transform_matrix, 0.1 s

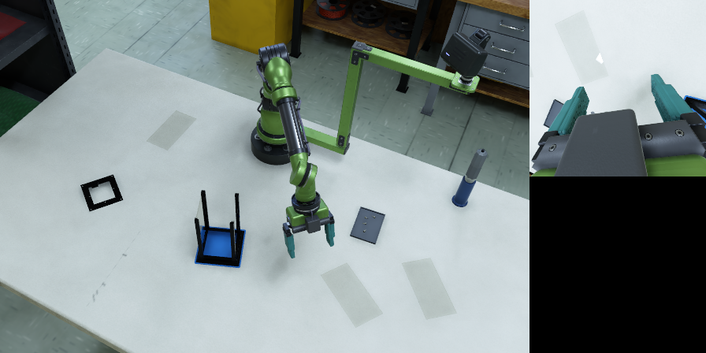R 413 300 167, 17 24 -96, 71 -70 -5, 94. Camera 1149 536 1326, -58 -29 -76, -46 89 1
matrix: 0.680 0.712 0.172 0.413 0.672 -0.700 0.242 0.300 0.292 -0.049 -0.955 0.167; gripper: 0.094

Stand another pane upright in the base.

matrix: 0.632 0.750 0.195 0.409 0.699 -0.660 0.275 0.341 0.335 -0.037 -0.941 0.139
